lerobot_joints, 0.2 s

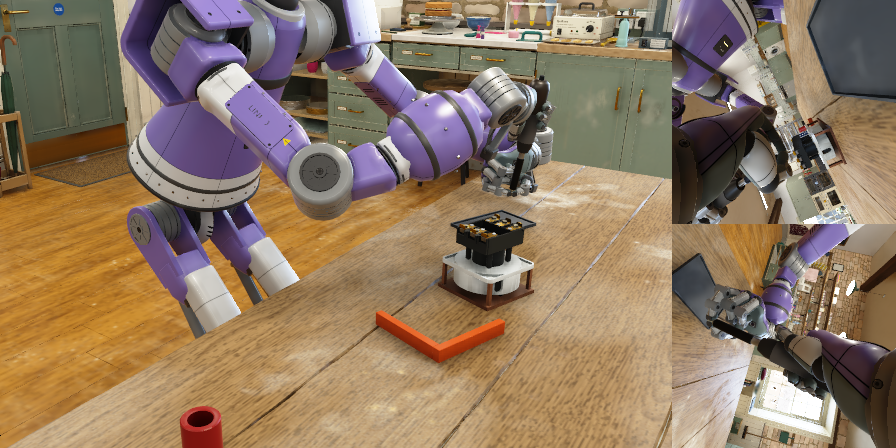R joints 81 4 -47 86 85 -53 -110, 540 213 993, 60 70 -39, -73 68 10, 0, tips 64 96 79, 21 34 79, 5 30 66, -11 29 67. L joints 45 46 -16 84 132 -81 -172, 485 187 869, 62 -77 -17, 77 64 -6, 0, tips 18 -41 105, 19 -54 107, 7 -45 63, -10 -43 56. Torso joints 380. Base. Camera 880 -953 1254, -53 77 -36, 82 57 0
{"right_j1.pos": 81.1, "right_j2.pos": 4.4, "right_j3.pos": -46.9, "right_j4.pos": 85.9, "right_j5.pos": 85.0, "right_j6.pos": -52.8, "right_j7.pos": -110.0, "right_grip.pos": 0, "right_thumb_x.pos": 63.9, "right_thumb_y.pos": 96.5, "right_thumb_z.pos": 78.9, "right_index_x.pos": 20.9, "right_index_y.pos": 34.4, "right_index_z.pos": 78.9, "right_middle_x.pos": 5.2, "right_middle_y.pos": 29.6, "right_middle_z.pos": 65.8, "right_ring_x.pos": -11.4, "right_ring_y.pos": 29.4, "right_ring_z.pos": 66.6, "left_j1.pos": 44.7, "left_j2.pos": 46.4, "left_j3.pos": -16.3, "left_j4.pos": 84.3, "left_j5.pos": 132.3, "left_j6.pos": -81.4, "left_j7.pos": -171.8, "left_grip.pos": 0, "left_thumb_x.pos": 18.2, "left_thumb_y.pos": -41.1, "left_thumb_z.pos": 105.4, "left_index_x.pos": 19.0, "left_index_y.pos": -53.6, "left_index_z.pos": 106.6, "left_middle_x.pos": 6.8, "left_middle_y.pos": -45.3, "left_middle_z.pos": 62.8, "left_ring_x.pos": -9.9, "left_ring_y.pos": -43.4, "left_ring_z.pos": 55.9, "t1.pos": 380.4, "forward.pos": 0.0, "left.pos": 0.0, "turn_left.pos": 0.0}

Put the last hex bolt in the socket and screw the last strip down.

{"right_j1.pos": 81.0, "right_j2.pos": 4.4, "right_j3.pos": -46.9, "right_j4.pos": 85.8, "right_j5.pos": 85.1, "right_j6.pos": -52.9, "right_j7.pos": -110.0, "right_grip.pos": 0, "right_thumb_x.pos": 64.0, "right_thumb_y.pos": 95.7, "right_thumb_z.pos": 79.6, "right_index_x.pos": 21.0, "right_index_y.pos": 34.4, "right_index_z.pos": 76.6, "right_middle_x.pos": 4.8, "right_middle_y.pos": 31.2, "right_middle_z.pos": 63.9, "right_ring_x.pos": -11.5, "right_ring_y.pos": 31.5, "right_ring_z.pos": 61.9, "left_j1.pos": 44.0, "left_j2.pos": 44.9, "left_j3.pos": -14.4, "left_j4.pos": 84.2, "left_j5.pos": 130.5, "left_j6.pos": -82.1, "left_j7.pos": -170.8, "left_grip.pos": 0, "left_thumb_x.pos": 21.1, "left_thumb_y.pos": -57.8, "left_thumb_z.pos": 94.3, "left_index_x.pos": 23.0, "left_index_y.pos": -37.7, "left_index_z.pos": 93.7, "left_middle_x.pos": 6.8, "left_middle_y.pos": -45.3, "left_middle_z.pos": 62.8, "left_ring_x.pos": -9.9, "left_ring_y.pos": -43.4, "left_ring_z.pos": 55.8, "t1.pos": 382.6, "forward.pos": 0.0, "left.pos": 0.0, "turn_left.pos": 0.0}
